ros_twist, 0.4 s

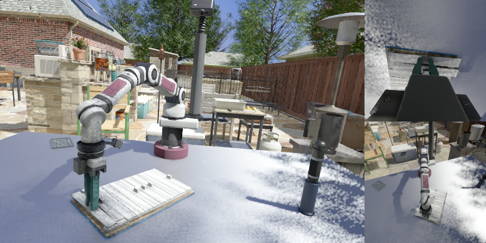R 519 -177 34, 0 0 -100, -63 -78 0, 17. Camera 1064 57 396, -98 -1 -21, -3 100 7

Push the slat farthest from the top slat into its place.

twist: {linear: {x: 0.003, y: 0.007, z: 0.013}, angular: {x: 0.00, y: 0.00, z: -0.05}}
gripper: {position: 0.000}
